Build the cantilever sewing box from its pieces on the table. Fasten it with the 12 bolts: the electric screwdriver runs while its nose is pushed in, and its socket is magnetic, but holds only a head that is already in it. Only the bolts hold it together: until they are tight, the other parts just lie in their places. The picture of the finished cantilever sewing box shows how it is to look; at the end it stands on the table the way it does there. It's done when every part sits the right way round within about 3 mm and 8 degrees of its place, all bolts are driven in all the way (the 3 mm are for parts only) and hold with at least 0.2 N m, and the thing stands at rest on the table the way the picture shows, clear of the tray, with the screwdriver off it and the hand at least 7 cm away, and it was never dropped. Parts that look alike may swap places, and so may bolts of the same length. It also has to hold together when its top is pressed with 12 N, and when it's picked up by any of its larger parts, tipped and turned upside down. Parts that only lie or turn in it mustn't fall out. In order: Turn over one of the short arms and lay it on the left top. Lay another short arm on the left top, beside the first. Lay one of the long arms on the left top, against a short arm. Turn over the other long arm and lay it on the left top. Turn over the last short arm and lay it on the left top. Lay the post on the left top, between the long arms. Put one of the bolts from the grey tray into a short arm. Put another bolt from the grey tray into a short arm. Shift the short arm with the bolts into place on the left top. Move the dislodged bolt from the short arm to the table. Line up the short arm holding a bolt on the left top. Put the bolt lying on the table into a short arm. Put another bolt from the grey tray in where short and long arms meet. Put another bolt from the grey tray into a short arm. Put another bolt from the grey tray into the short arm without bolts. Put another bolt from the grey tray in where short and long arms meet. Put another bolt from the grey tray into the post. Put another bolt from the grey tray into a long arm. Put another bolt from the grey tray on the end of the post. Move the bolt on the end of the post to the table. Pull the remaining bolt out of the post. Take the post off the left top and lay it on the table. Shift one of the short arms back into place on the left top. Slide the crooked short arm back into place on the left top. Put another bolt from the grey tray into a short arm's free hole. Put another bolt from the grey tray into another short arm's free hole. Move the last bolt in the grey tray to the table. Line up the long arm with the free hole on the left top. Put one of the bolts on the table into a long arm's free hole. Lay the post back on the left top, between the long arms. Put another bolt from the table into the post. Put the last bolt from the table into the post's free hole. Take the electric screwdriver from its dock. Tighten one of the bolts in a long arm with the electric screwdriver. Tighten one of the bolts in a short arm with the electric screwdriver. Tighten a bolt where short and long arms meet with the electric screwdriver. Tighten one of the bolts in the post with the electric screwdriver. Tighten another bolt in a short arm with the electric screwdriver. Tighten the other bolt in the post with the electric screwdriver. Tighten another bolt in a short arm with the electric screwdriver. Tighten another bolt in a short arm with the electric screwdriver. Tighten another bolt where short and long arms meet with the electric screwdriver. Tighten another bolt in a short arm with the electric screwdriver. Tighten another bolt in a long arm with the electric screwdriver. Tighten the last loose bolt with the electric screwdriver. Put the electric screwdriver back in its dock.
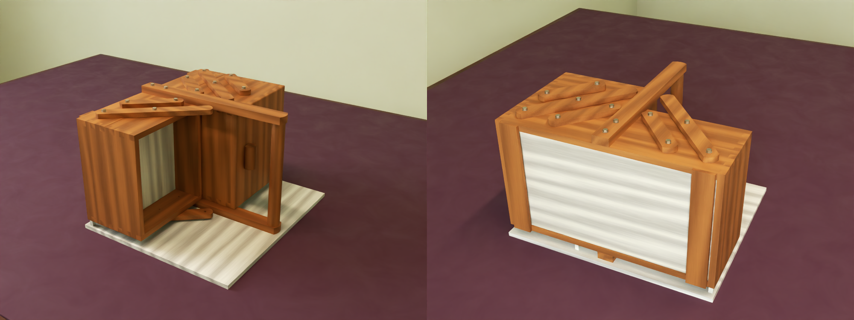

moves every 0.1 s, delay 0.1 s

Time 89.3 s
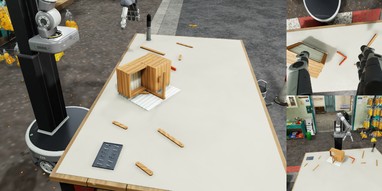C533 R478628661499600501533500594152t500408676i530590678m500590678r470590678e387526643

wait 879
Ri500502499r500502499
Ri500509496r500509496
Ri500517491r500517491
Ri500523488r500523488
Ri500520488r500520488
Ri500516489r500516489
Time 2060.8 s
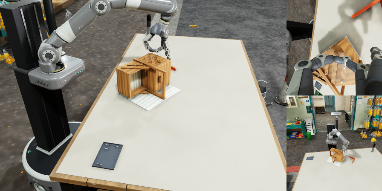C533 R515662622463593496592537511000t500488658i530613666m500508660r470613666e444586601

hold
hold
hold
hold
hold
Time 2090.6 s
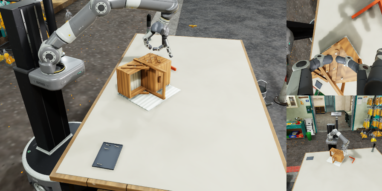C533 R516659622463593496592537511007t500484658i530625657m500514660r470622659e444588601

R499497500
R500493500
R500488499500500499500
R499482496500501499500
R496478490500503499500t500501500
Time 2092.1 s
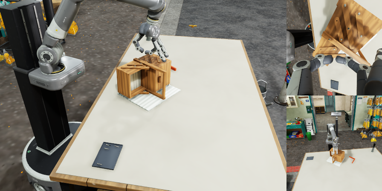C533 R502649583478597507594523475006t500485658i530625657m500514660r470622659e420565585

R483507453498513496500
R483509454498513496500
R484513454497513495500
R485516455497513495500
R484518457497512496500
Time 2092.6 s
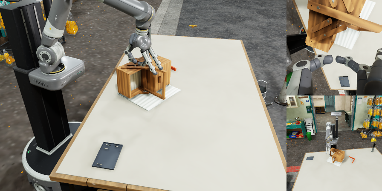C533 R493654556488599508586514451006t500485658i530625657m500514660r470622659e409560579

R483518456497512496500
R484519456497512495500
R484520456496512494500
R486519458496512494500
R486518458496512494500
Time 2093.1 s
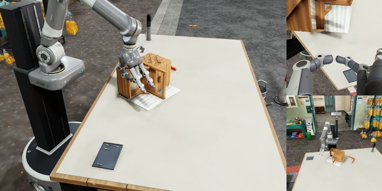C533 R484665531498600504572504431006t500485658i530625657m500514660r470622659e405559575

R485520457496512495500
R485520456497513496500
R486519457497513497500
R486519458498512497500
R486520458498512497500
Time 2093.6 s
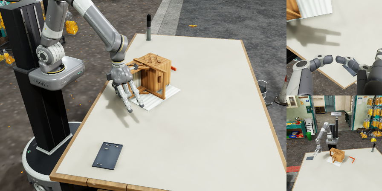C533 R476676507507600498553494416006t500485658i530625657m500514660r470622659e407561568

R486520457498512497500
R486519458498512498500
R485519458498513498500
R485519458498513498500
R485519458497512498500
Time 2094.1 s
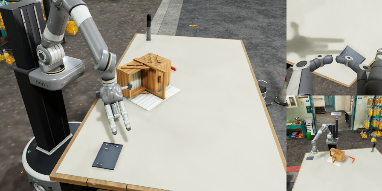C533 R468687483510599493531490405006t500485658i530625657m500514660r470622659e412567557

R485517457497512498500
R486516456497512497500
R486518456497513498500
R486519458498512498500
R488518460498511498500
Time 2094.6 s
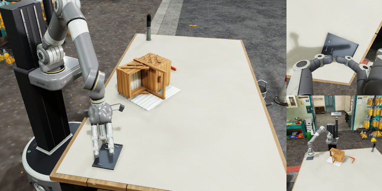C533 R459697458510599487507486401006t500485658i530625657m500514660r470622659e417576544

R488517464497511498500e508521482
R491516472497509499500
R495513481498505499500
R497509489499503500500
R498506495499501500500
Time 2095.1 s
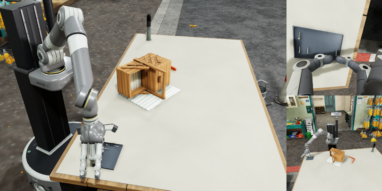C533 R453706440510598482489483402006t500485658i530625657m500514660r470622659e421587533

hold
hold
hold
hold
R500500500
hold
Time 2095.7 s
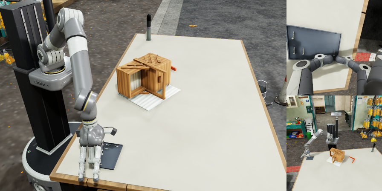C533 R453708439510598481488482402006t500485658i530625657m500514660r470622659e421588533

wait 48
R500501500
R500503499
R500505499500499500500
R500505500
R500504500
R500500500
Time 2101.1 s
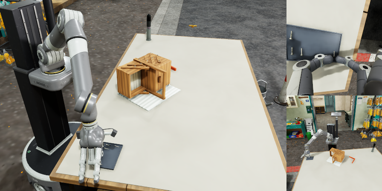C533 R453710439510598481489482402006t500485658i530625657m500514660r470622659e421589532

hold
hold
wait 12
R500501500
R499502500
R499503500
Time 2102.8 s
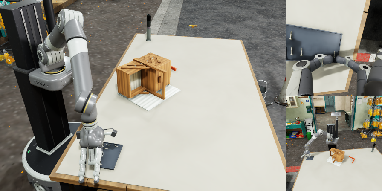C533 R453710439510598481489482402006t500485658i530625657m500514660r470622659e421589532

R500503500
R500503500
R500503500
hold
R500502500
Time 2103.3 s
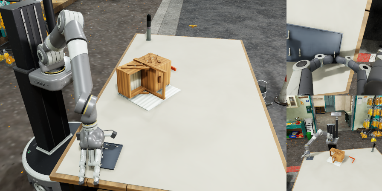C533 R453711439510598481489482402006t500485657i530625657m500514660r470622659e421589531

R500503500
R500503500t500499501
R500504500
R500500500
hold
hold
Rt500498501
hold
hold
hold
Rt500498502
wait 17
R501501502
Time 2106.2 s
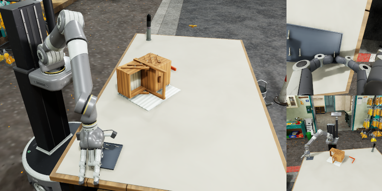C533 R453711439510598481489482402006t500484658i530625657m500514660r470622659e421589531

hold
R501501503
R501501503
R501501503t500500501m500499500r500502498
Rt500504500m500495500
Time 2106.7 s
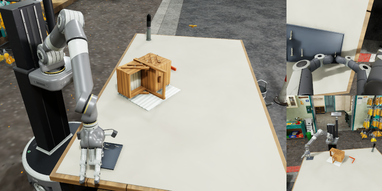C533 R453711440510598481489483402006t500484658i530625657m500514660r470622659e421589532

Rt500504500
Rt500504500m500495500
Rt500504500m500496500
Rt500500499i500499501m500498498
Rt500501498i500495504m500496497r500499501
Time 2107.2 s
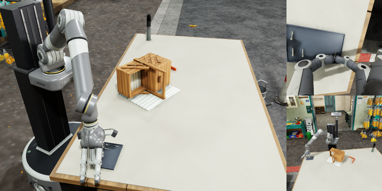C533 R453711440510598481489483402000t500488658i530625657m500511661r470621660e422589532

R500500500i500493506r500497503
R500498500t500502499i500493506m500495498r500495504
R500495500i500492506r500495504
R500493500t500503499i500492506r500496503
R500490500r500496503
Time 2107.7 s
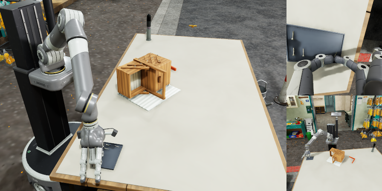C533 R453710440510598481489482402000t500487658i530615665m500509660r470616664e421588532

R500488500i500494504
R500488500r500497502
R500490500
R500494500i500497502r500498501
Rr500498501
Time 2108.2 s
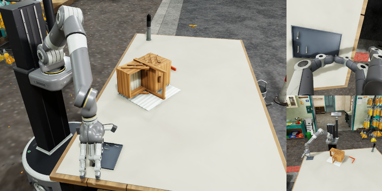C533 R453704440510598481489482402000t500488658i530609669m500508660r470612668e420586534

Rr500497502
Rr500496502
Re496499497
hold
Rr500498501
hold
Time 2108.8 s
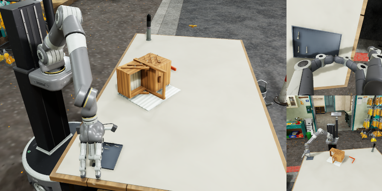C533 R453704440510598481489482402000t500488658i530606671m500508660r470606670e419585534

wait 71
Rt500502499r500501500
Ri500501499m500498499r500502499
R501498502i500502498r500503498
R501495504500501500500i500503498r500503498
R502491510501503500500i500503498r500503498
R504489518501505501500i500503498r500503498
R507486528501506501500
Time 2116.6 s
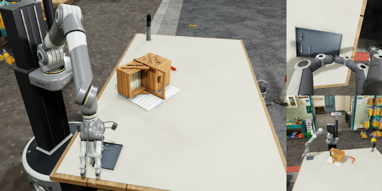C533 R454702443510598482487483402000t500488658i530609669m500509660r470609669e419584536

R510483537502508501500i500502499r500502499
R510481541502510501500i500502499r500502499
R510481542502510501500
R510481543503510501500
R510480543503511501500
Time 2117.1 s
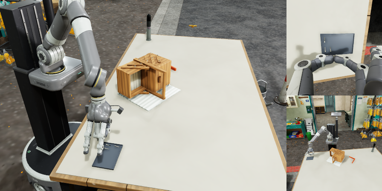C533 R459693462506598483472485405000t500488658i530612667m500509660r470612667e420574552

R511480543504511501500
R511481544505510501500
R510482544506510500500
R509483545506510499500
R509482545506510499500
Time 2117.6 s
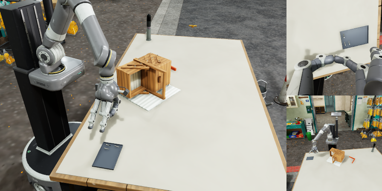C533 R464682487503599489453492412000t500488658i530612667m500509660r470612667e416566568

R510481545507510498500
R511480544507510498500
R511480543507511498500
R510480543506511497500i500501499
R509480542506510497500
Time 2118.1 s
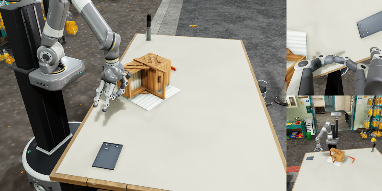C533 R470671512507600499436503423000t500488658i530612667m500509660r470612667e405559578

R509479543506510497500
R509481544506510497500
R509481545506510496500
R510482545506510496500
R511482545505510496500
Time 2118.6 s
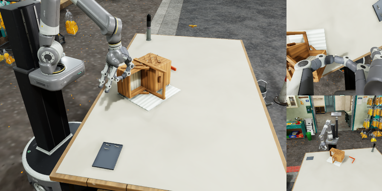C533 R475661536514599506422515439000t500488658i530613666m500509660r470612667e390555583

R512483545505510496500
R511483544505510495500
R510483544504511495500
R509485544503511495500
R509487545503511495500
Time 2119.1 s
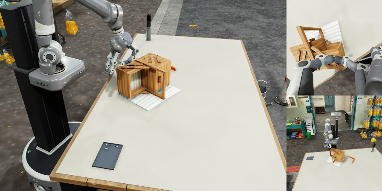C533 R482651561525596510413527458000t500488658i530613666m500509660r470612667e376553584

R509492547502511496500
R508496548502511496500
R508499546502511495500
R507502543501510495500
R507508536501508496500
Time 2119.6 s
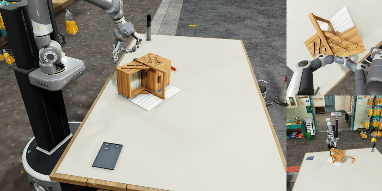C533 R487647587535593507409535479000t500488658i530613666m500509660r470612667e369553584

R506515529501507497500
R504520518501505498500
R502521509
R500518503
R500513500
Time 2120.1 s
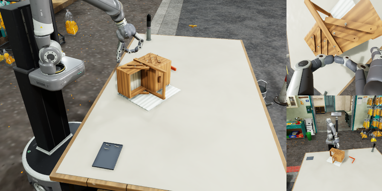C533 R490655601540592504409540489000t500488658i530613666m500509660r470612667e373553587

R500508500
hold
hold
hold
hold
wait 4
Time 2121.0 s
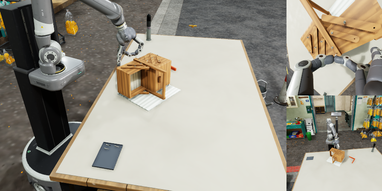C533 R490659601540592504409540489000t500488658i530613666m500509660r470612667e374553587

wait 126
R500502499
R500505499
R500505499
hold
hold
hold
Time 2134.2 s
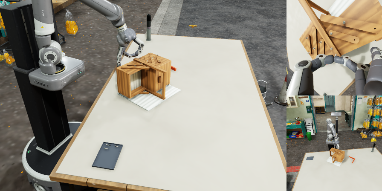C533 R490661601540592504409540489000t500488658i530613666m500509660r470612667e375553587

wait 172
R499500501500500498500
R499500501501500494500
R498500500501500494500
hold
hold
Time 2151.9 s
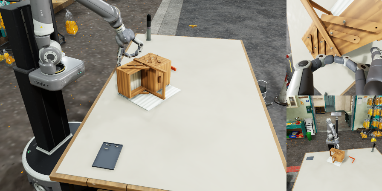C533 R489661601545589505412546489000t500488658i530613666m500509660r470612667e372553586

hold
hold
Re499500505
hold
hold
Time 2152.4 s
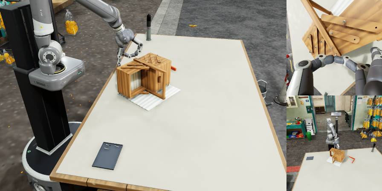C533 R489661601546589505412546489000t500488658i530613666m500509660r470612667e372553587

hold
hold
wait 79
R500501500
R500502500
R500502500
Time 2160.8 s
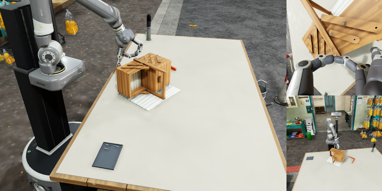C533 R489661601546589505412546489000t500488658i530613666m500509660r470612667e372553588

hold
hold
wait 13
R500501500e498504500
hold
hold
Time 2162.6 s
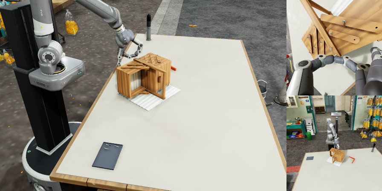C533 R489662601546589505412546489000t500488658i530613666m500508660r470612667e372553588

hold
hold
hold
hold
hold
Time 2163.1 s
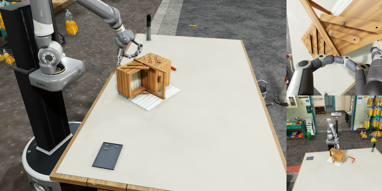C533 R489662601546589505412546489000t500488658i530613666m500508660r470612667e372554588

hold
hold
hold
hold
hold
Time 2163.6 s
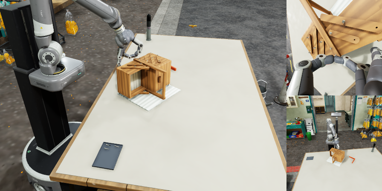C533 R489662601546589505412546489000t500488658i530613666m500508660r470612667e372554588

hold
hold
hold
hold
hold
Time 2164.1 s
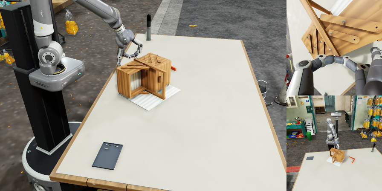C533 R489662601546589505412546489000t500489657i530613666m500508660r470612667e372554588

hold
hold
hold
hold
hold
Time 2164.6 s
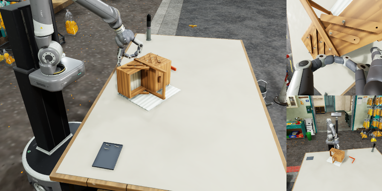C533 R489662601546589505412546489000t500489657i530613666m500508659r470612667e372554588

hold
hold
hold
hold
hold
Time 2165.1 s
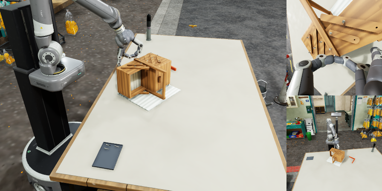C533 R489662601546589505412546489000t500489657i530613666m500508659r470612667e372554588

hold
hold
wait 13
R500501500
R500503500
R500504500e500504500
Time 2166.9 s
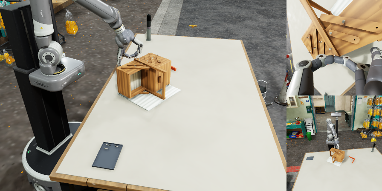C533 R490662601546589505412546489000t500489657i530613666m500508659r470612667e372554588

hold
hold
hold
hold
hold
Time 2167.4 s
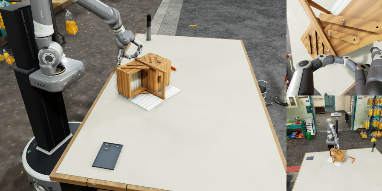C533 R489663601546589505412546489000t500489657i530613666m500509659r470612667e372555588

hold
hold
hold
hold
hold
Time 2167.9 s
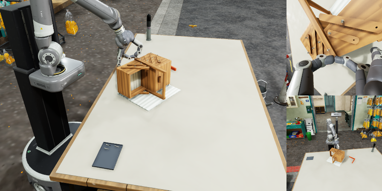C533 R489663601546589505412546489000t500489657i530613666m500509659r470612667e372555588

hold
hold
hold
hold
hold
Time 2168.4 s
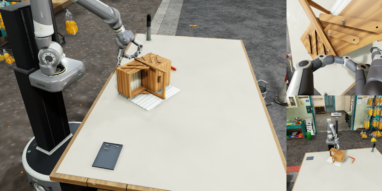C533 R489663601545589505412546489000t500489657i530613666m500509659r470612667e372555588

hold
hold
hold
hold
hold
